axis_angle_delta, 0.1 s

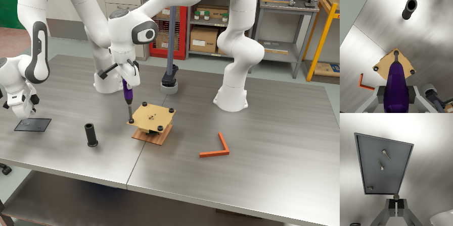R 454 -571 832, -16 13 -98, -92 -37 11, 3. L 446 -70 1059, 0 0 -100, -72 -69 0, 34. Camera 1357 330 1653, -77 -19 -61, -24 97 1

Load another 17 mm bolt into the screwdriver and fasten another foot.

right position: -0.4 2.5 0.5; rotation: -0.17 0.13 -0.98 14.8; gripper: 0.0
left position: 0.0 0.0 -0.4; gripper: 0.0
